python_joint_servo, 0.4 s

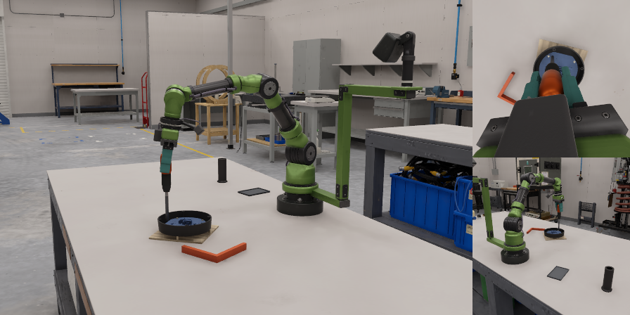R joints -23 34 -22 68 -16 84 -6, 527 77 216, 16 -5 -99, -26 -96 1, 35. Camera 932 1552 513, -39 -90 -17, -92 40 0
arm.servo_j([-0.404, 0.596, -0.380, 1.188, -0.277, 1.475, -0.099])
arm.gripper.move(0.035)

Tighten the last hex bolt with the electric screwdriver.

arm.servo_j([-0.414, 0.625, -0.374, 1.162, -0.273, 1.471, -0.078])
arm.gripper.move(0.000)
